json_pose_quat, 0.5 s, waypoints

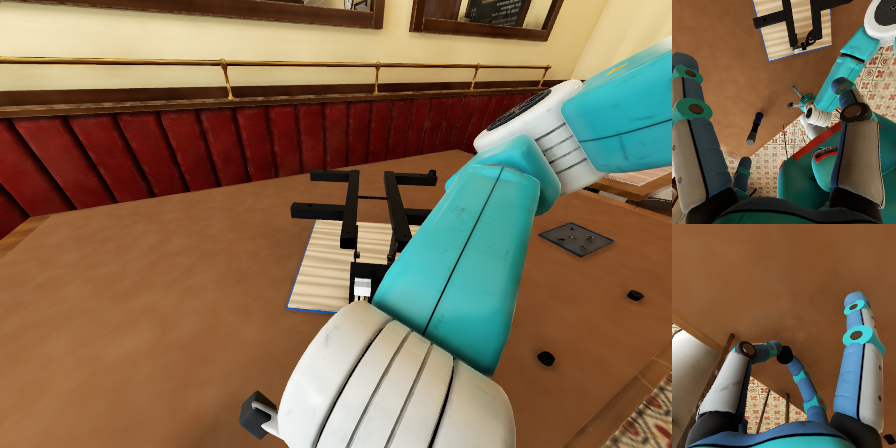R 179 -65 794, 0 3 -100, 2 -100 -3, 12, tips 0 -13 123, 81 0 119, 0 13 123, -81 0 119. L 348 -49 1258, 0 -6 -100, 3 -100 6, 126, tips 0 69 123, 96 0 108, 0 -69 124, -96 0 108. Base. Head -24 34. Camera 157 -37 1125, 76 -34 -56, -41 -91 0
{"right": {"position": [0.179, -0.065, 0.794], "rotation": [0.013, -1.000, -0.008, 0.000], "gripper": 0.012, "thumb": [0.000, -0.013, 0.123], "index": [0.081, 0.000, 0.119], "middle": [0.000, 0.013, 0.123], "ring": [-0.081, 0.000, 0.119]}, "left": {"position": [0.348, -0.049, 1.258], "rotation": [0.031, 0.999, 0.014, -0.001], "gripper": 0.126, "thumb": [0.000, 0.069, 0.123], "index": [0.096, 0.000, 0.108], "middle": [0.000, -0.069, 0.124], "ring": [-0.096, 0.000, 0.108]}, "base": [0.000, 0.000, 0.000], "head": [-0.420, 0.594]}

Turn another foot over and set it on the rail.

{"right": {"position": [0.237, -0.062, 0.888], "rotation": [0.260, -0.956, -0.129, -0.036], "gripper": 0.000, "thumb": [0.000, -0.006, 0.120], "middle": [0.000, 0.004, 0.119]}, "left": {"position": [0.345, 0.034, 1.198], "rotation": [0.330, 0.928, 0.161, -0.058], "gripper": 0.090, "thumb": [0.000, 0.054, 0.123], "index": [0.096, 0.000, 0.109], "middle": [0.000, -0.048, 0.123], "ring": [-0.096, 0.000, 0.109]}}
